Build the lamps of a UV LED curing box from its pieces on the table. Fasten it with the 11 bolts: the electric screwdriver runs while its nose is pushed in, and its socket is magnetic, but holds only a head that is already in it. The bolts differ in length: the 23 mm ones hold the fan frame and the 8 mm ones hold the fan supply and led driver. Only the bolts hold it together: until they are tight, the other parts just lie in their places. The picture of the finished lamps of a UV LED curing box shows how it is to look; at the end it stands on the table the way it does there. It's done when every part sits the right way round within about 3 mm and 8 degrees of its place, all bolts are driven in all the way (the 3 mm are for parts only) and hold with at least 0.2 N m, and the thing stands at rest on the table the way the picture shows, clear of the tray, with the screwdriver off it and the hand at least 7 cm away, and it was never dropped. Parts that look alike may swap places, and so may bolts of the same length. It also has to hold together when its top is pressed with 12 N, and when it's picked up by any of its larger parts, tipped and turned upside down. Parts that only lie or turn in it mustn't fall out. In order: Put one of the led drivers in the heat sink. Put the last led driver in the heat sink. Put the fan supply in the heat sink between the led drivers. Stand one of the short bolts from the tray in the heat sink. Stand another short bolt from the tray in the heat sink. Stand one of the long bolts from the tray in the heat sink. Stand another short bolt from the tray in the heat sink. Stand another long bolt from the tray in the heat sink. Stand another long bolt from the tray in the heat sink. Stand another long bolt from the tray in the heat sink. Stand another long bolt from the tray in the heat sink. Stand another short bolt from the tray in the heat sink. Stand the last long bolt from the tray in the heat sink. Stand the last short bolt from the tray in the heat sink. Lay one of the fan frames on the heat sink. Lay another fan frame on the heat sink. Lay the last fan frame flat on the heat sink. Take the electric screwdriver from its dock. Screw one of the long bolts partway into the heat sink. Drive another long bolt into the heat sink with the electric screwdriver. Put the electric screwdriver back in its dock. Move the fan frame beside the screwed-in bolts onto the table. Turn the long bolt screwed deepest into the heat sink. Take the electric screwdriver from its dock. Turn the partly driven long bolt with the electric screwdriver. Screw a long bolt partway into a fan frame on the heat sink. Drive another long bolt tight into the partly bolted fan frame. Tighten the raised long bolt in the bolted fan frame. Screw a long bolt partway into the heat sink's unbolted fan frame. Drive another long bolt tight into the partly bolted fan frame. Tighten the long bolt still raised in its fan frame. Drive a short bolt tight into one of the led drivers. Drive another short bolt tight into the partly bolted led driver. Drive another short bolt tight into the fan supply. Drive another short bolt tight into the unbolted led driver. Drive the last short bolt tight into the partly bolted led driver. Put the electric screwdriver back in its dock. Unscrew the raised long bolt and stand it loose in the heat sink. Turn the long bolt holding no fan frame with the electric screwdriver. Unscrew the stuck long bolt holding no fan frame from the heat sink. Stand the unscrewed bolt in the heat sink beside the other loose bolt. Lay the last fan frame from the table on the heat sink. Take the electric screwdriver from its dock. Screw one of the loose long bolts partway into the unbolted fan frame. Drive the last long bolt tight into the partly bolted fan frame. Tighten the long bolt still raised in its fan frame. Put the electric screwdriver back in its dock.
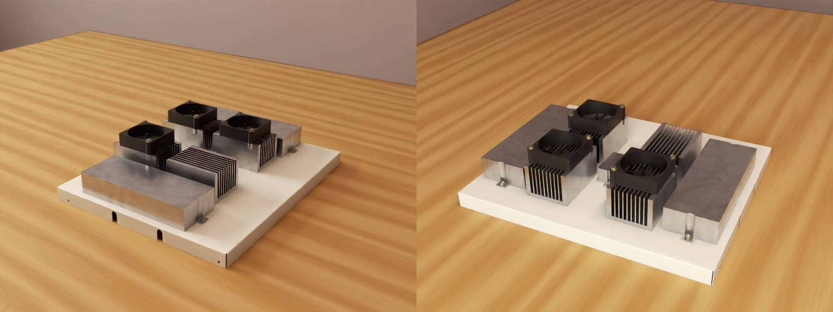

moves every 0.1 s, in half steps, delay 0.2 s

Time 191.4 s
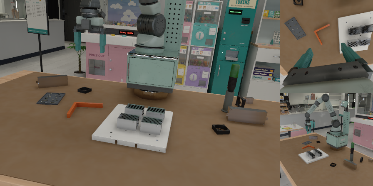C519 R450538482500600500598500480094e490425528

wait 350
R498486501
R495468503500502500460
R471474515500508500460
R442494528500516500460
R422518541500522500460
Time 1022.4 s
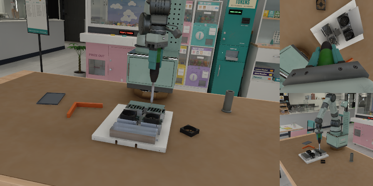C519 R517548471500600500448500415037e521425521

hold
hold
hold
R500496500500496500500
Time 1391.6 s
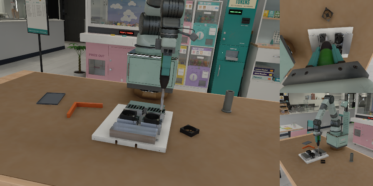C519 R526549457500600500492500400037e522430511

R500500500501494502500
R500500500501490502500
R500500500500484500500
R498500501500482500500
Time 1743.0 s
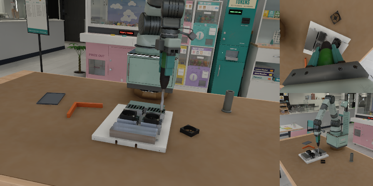C519 R526550457500600500537500407037e525430511

R500500500500482500500
R500500500500484500500
R500500500500488500500
hold
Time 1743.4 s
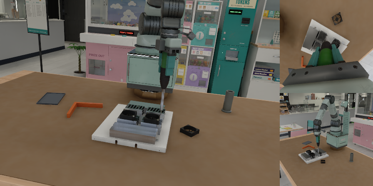C519 R526550457500600500548500412037e524430511

hold
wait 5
R500498500500498500500
R500500500500494500500
R500500500500488500500
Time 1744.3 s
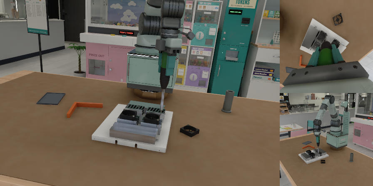C519 R526550457500600500551500414037e524430511

R500500500500482500500
R500500500500482500500
R500498500500484500500
R500500500500490500500
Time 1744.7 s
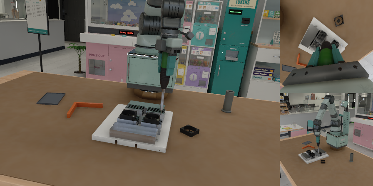C519 R526550457500600500560500420037e523430511

hold
hold
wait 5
R500500500500496500500
R500498500500492500500
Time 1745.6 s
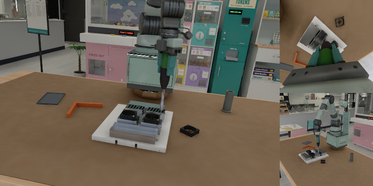C519 R526550457500600500563500422037e523430511

R500500500500486500500
R499500498500482500500
R499500498500482500500
R500498500500486500500
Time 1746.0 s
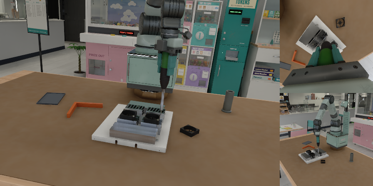C519 R526550457500600500570500428037e522430511

R500500500500492500500
hold
hold
hold
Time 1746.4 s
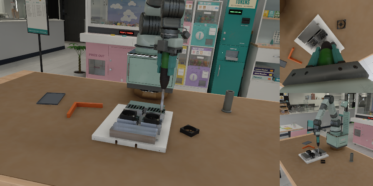C519 R526550457500600500574500433037e521430510

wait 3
R500500500500498500500
R500500500500496500500
R500498500500490500500
R500498500500484500500
R500500500500482500500
R500500500500484500500
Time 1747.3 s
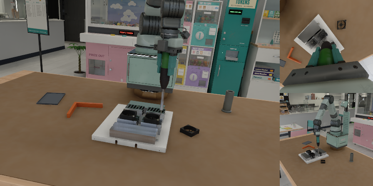C519 R526550457500600500577500437037e521430510

R500500500500486500500
hold
hold
hold
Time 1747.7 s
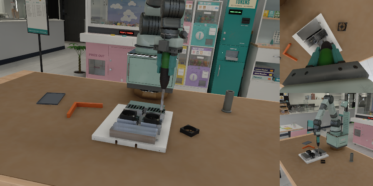C519 R526550457500600500584500446037e520430510

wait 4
R500500500500498500500
R500500500500494500500
R500500500500490500500
R500498500500486500500
R500500500500482500500
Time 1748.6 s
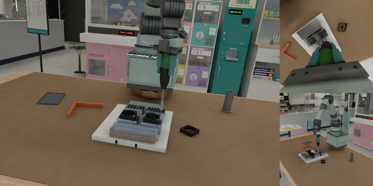C519 R526550457500600500585500448037e520430510

R500500500500482500500
R500498500500488500500
R500500500500494500500
hold
